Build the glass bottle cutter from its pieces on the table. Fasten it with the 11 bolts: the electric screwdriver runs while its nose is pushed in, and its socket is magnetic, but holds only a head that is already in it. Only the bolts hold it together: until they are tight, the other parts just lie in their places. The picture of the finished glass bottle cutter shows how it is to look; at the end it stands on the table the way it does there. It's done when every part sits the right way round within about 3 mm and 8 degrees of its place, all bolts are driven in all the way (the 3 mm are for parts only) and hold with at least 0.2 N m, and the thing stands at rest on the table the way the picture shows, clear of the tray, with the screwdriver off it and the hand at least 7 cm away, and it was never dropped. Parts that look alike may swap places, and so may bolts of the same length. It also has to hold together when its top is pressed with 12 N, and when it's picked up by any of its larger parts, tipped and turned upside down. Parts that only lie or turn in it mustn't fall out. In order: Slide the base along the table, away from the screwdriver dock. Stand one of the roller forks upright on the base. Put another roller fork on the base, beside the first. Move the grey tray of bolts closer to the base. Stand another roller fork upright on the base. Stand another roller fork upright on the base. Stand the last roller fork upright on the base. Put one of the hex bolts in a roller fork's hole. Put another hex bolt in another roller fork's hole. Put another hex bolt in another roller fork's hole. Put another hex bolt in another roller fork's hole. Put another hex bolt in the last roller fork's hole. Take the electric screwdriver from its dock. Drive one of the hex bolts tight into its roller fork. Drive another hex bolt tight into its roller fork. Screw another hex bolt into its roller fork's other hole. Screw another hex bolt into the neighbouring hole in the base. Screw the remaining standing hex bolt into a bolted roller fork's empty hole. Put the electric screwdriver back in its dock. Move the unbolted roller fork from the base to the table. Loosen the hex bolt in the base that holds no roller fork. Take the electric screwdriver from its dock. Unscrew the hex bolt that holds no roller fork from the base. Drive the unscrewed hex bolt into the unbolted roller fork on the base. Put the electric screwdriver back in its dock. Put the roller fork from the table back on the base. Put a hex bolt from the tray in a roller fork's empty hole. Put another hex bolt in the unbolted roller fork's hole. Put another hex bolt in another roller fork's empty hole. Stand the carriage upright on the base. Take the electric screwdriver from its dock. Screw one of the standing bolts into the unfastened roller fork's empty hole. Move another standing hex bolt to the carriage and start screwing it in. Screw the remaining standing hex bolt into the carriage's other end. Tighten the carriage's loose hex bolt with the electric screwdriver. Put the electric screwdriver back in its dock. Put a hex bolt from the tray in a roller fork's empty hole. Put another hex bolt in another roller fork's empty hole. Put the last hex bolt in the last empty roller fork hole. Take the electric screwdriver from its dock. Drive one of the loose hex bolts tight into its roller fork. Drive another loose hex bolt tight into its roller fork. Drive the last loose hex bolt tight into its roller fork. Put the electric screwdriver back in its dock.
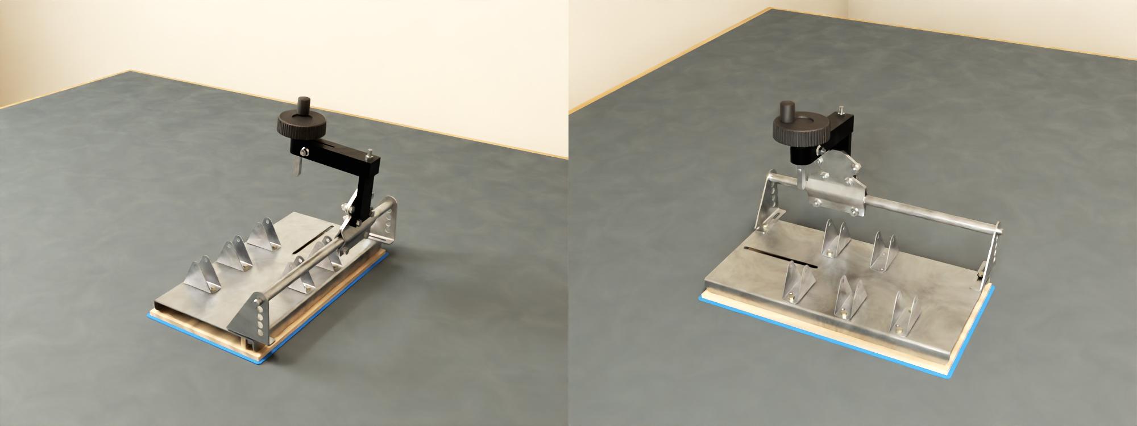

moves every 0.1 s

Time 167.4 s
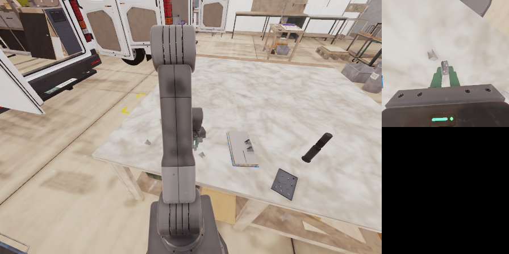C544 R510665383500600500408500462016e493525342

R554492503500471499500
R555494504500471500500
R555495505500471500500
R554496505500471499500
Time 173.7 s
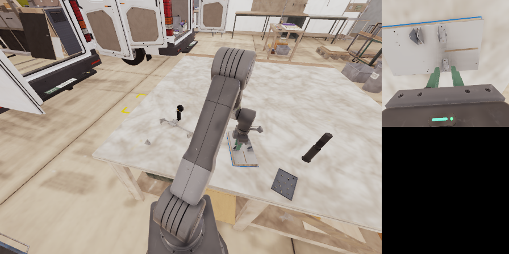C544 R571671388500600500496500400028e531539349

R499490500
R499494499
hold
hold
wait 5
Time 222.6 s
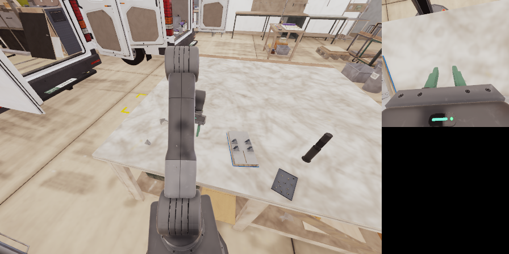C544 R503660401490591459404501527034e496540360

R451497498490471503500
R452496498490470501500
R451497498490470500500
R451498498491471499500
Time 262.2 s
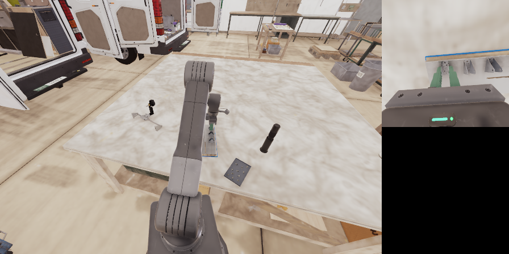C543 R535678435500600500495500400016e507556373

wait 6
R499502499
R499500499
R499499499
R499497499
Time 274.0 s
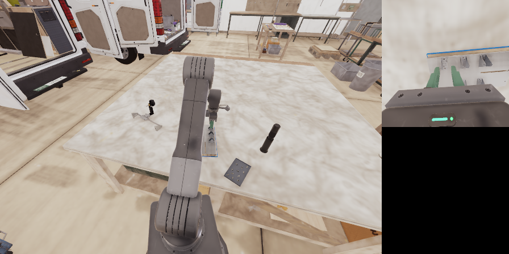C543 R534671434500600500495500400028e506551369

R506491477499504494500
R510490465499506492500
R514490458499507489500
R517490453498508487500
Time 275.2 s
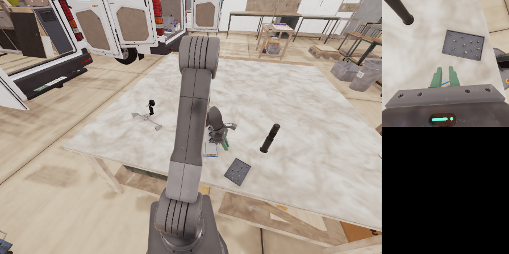C543 R552666378544588481461500408016e506534352

R514510450494509488500
R514513451494509488500
R513513451494509489500
R512513454494508490500
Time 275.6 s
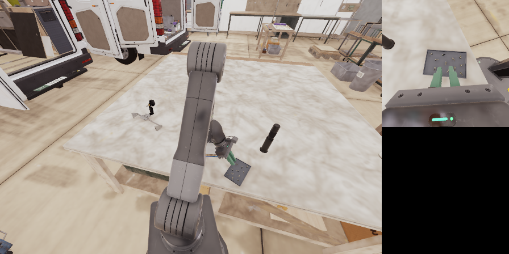C543 R557671360554578469451500413016e511539356

R511514458494508490500
R509515467495507492500
R506514476497505495500
R503511485498502497500
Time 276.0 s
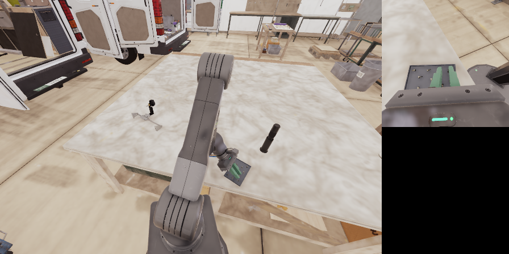C543 R562678343559568457441500419016e519548363

R500507492
R499504497
hold
hold
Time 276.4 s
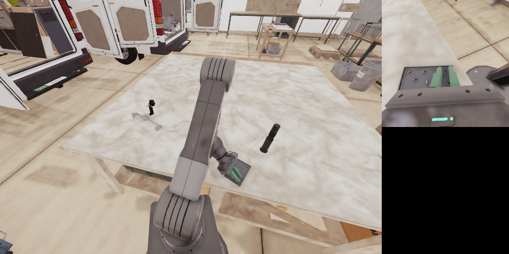C543 R562680341560567456441500419016e521550365

hold
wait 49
R500499499500501500495
R500500499
R500502500500500500500
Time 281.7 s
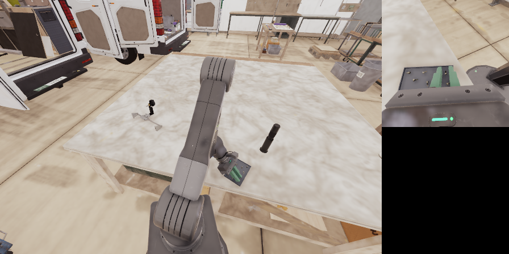C543 R562680341559567455440500420013e521550365

R499505499500500500505
R499507498
R500507498
R500505499
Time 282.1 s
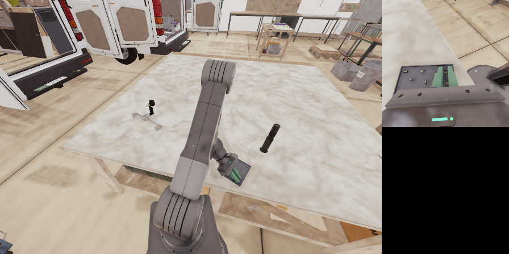C543 R562683341559567455440499420011e522553366

hold
hold
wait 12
R499500499500499500497
hold
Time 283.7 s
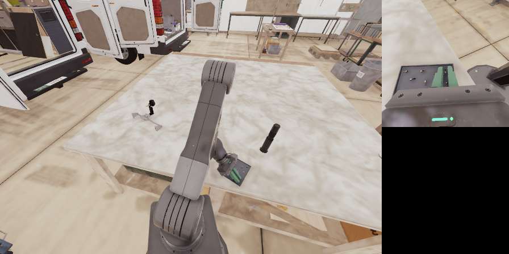C543 R562683341560567455440500420011e522554367

hold
R500500499500500500507
hold
R500500499500500500497
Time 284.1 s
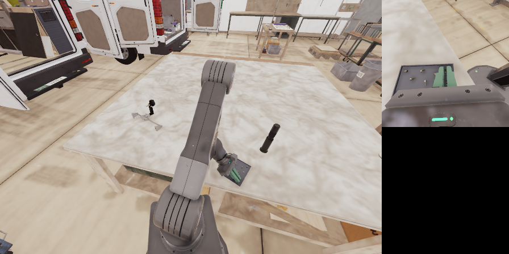C543 R562683341560567456441500419007e522554367

hold
hold
hold
hold
hold
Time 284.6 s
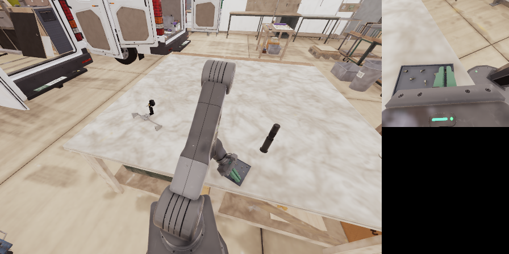C543 R562683341560567456441500419006e522554367

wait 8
R499499499
R499496499501501500500
R498490501501502501500
R495483503502505503500
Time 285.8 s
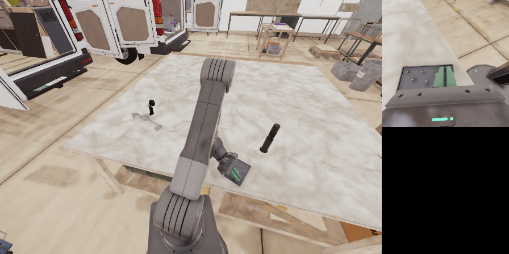C543 R561680342558568455439500421006e521551365

R491478507504510505500
R487477513507515507500
R483477518510519508500
R480478519512522509500
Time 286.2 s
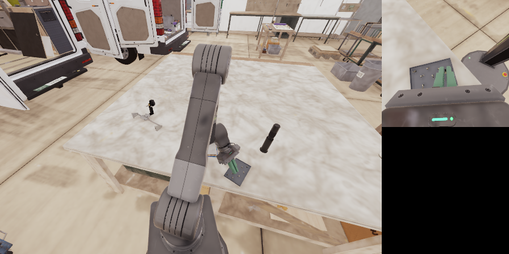C543 R556671348539579452422501437006e514540356

R478478519513523509500
R477478522514523509500
R476477525514523508500
R476477525515524506500
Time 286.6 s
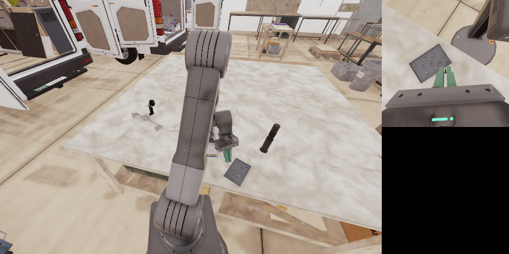C543 R546661358514591461406501467006e510530345

R476478524515524504500
R477480524515524503500
R478484526516523502500
R479490529516523501500
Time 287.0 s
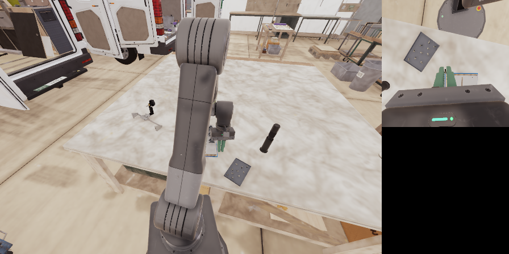C543 R537654369501598481400501501006e506523335

R480496530516523499500
R479499531516523498500
R479499530515523497500
R480498531515523495500
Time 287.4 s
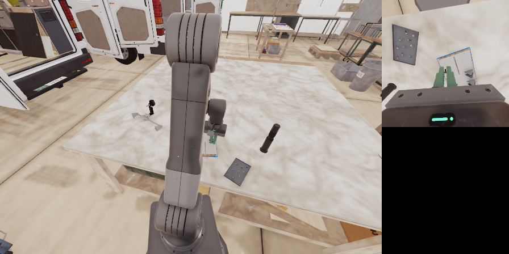C543 R528653383502600503406501535006e501521332

R480498531515523493500
R479498531514523492500
R480499530514522492500
R482502528513521491500
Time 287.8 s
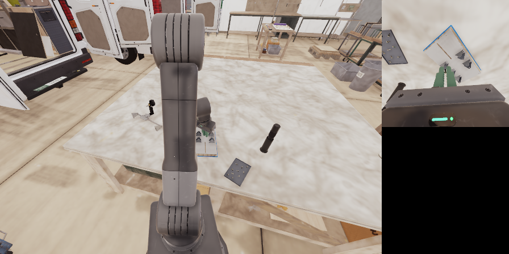C543 R521653395516597518421501561006e493521333

R485504525511520491500
R485508523510519490500
R486511521509520489500
R485513522509521488500
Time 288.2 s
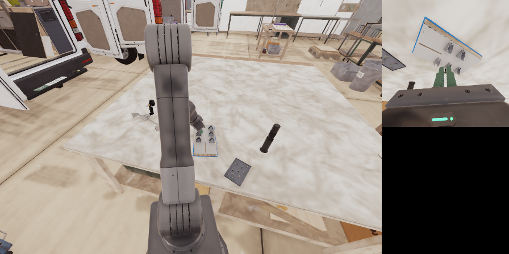C543 R514656405536590524442502582006e487526342

R485515524509522487500
R485517523508522486500
R486518520506523485500
R485517519505523484500
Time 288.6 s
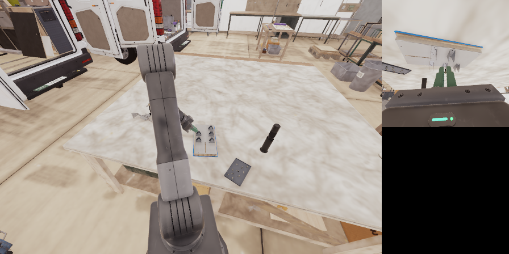C543 R508662416561578516474501596006e474538360

R484515519503522485500
R487513516502519487500
R492512512501515489500
R497510506501510493500
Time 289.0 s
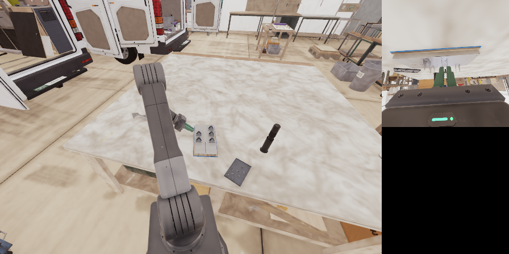C543 R503668423577563498502500600006e463556373

R500507502500505497500
R501503500500502499500
hold
R501500499
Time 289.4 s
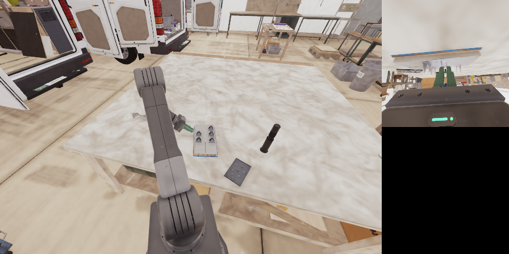C543 R503670424579561494507500600006e462560375

hold
hold
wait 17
R501500499
R502503499
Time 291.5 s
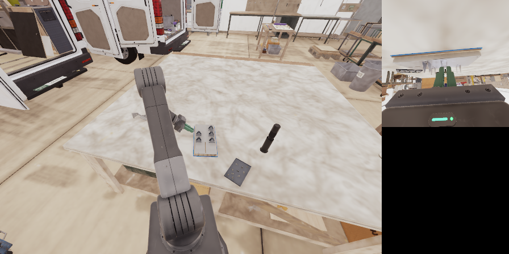C543 R503670424579561494507500600006e462560375

R505507498
R507511497
R508513496
R507512497
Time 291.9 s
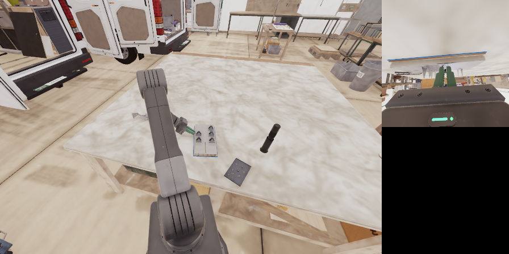C543 R506675423579561494507500600006e463562377

R505509497
R503506498
R502503499
R501502499
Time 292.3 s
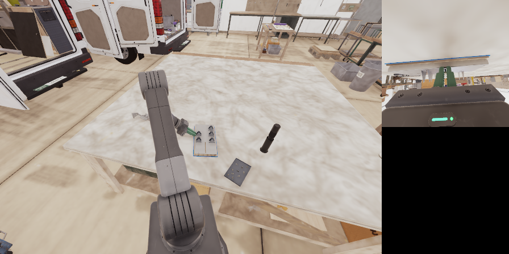C543 R507678422579561494507500600006e464564378

R501501498
R501501500
hold
hold
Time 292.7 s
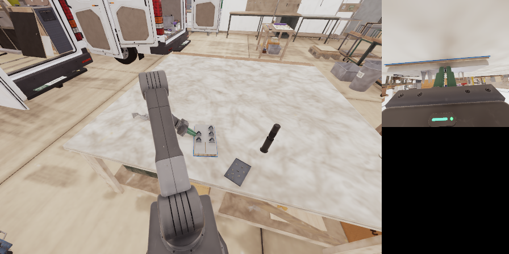C543 R507678423579561494507500600006e464565379

R500500499
R500500498
R500500497
hold
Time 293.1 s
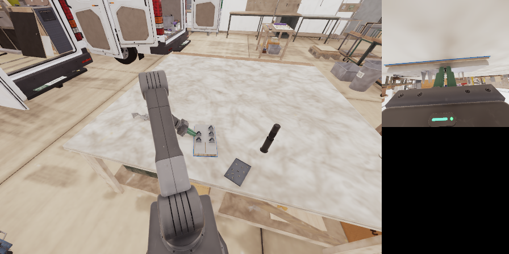C543 R507679422579561495507500600006e464565379

R500500498500500500500
R499500499
hold
R500500499
hold
hold
R500500498
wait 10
R500500498500500500504
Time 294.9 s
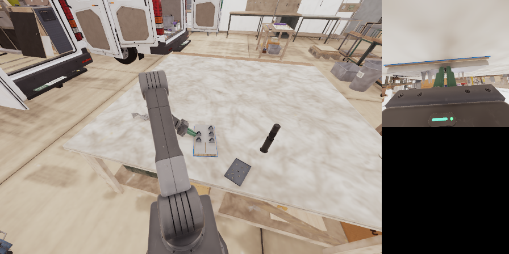C543 R507679422579561495506500600006e464565379

hold
hold
R500499499
R499498499
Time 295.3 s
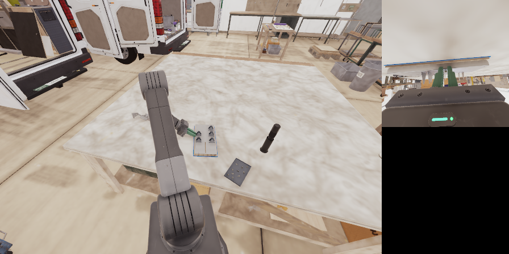C543 R507679422579561495506500600010e464565379

R497494500
R494490500
R493490500
R495492499
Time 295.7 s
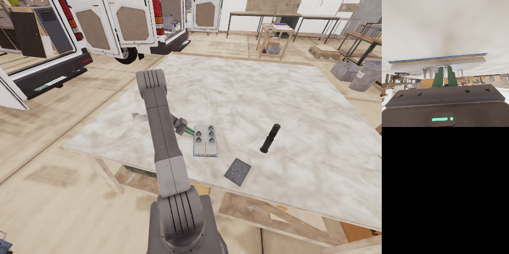C543 R505676423579561495506500600010e463563377

R498495499
R499497499
hold
hold
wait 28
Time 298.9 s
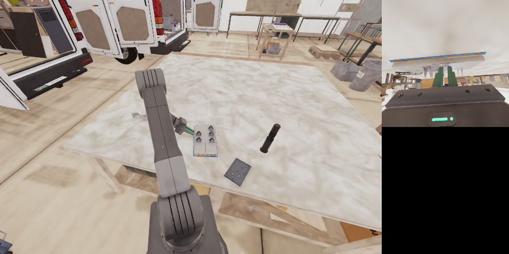C543 R504674422579561495506500600010e462562377

R501498499500500501500
R501495498
R504491494500500504506
R508488488500500508500
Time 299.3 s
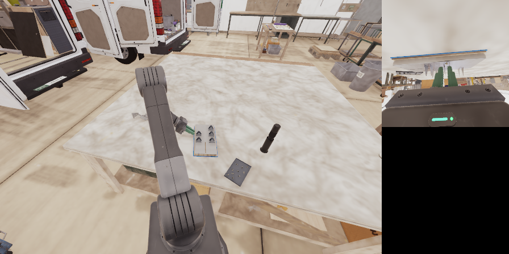C543 R505672421577564495506500600010e463559375

R512486482501499512500
R514485478501499516500
R515484475501499518500
R517484474501499519500
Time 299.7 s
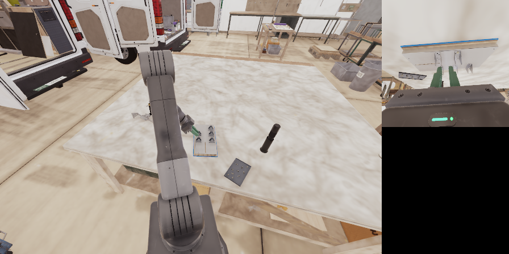C543 R510667413563578497505500600016e473544365

R517485474500499520500
R517487474500499520500
R517490474500499520500
R518493474500499519500
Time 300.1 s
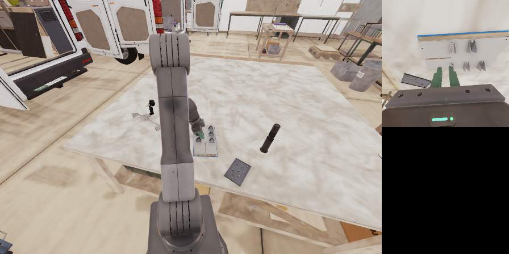C543 R517663401537593500501500600016e486532351

R519497472500499519500
R519500469500499520500
R518500468499498520500
R517500469499498520500
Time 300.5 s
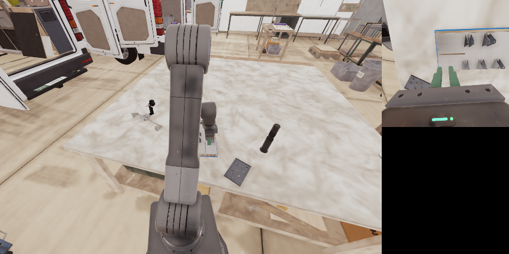C543 R526662387506600500499500600016e498527343

R517501469499498520500
R517502469499499520500
R517503469499499520500
R517505469500498520500
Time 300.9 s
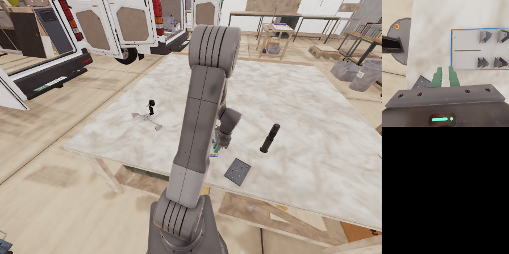C543 R534664374476597499497500600016e512527339

R517509469500498520500
R517513470499498520500
R517516471498498520500
R518517471499499519500
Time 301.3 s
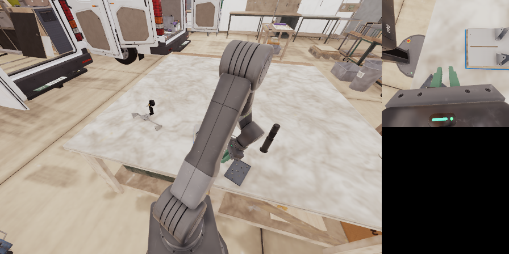C543 R541670361449586498495500600016e532534340

R518518472499499519500
R516518474498498518500
R513517478498498515500
R509515483499499511500
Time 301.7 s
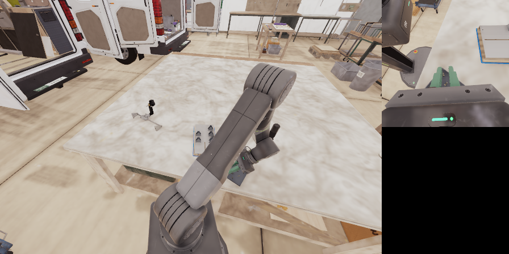C543 R548677351429571495493500600016e551549342

R505512489500500507500
R502509495500500503500
R500505499
hold
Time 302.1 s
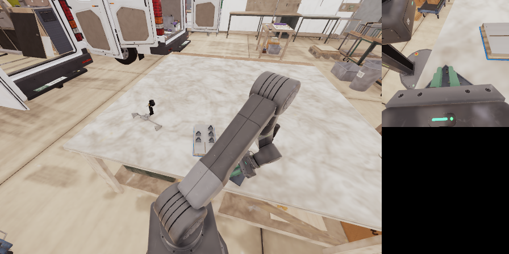C543 R549681349426567495493500600016e557554342

R499500500500500500500
hold
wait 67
R500499499500500500497
hold
